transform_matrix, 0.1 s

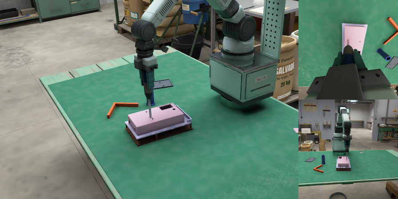R 520 25 259, 1 0 -100, 15 -99 0, 35. Camera 1069 1182 854, -38 -80 -46, -88 46 -8
matrix: 0.989 0.148 0.007 0.520 0.148 -0.989 0.003 0.025 0.007 -0.002 -1.000 0.259; gripper: 0.035

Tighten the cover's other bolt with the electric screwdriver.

matrix: 0.970 0.242 0.007 0.517 0.242 -0.970 0.003 0.025 0.007 -0.002 -1.000 0.259; gripper: 0.025
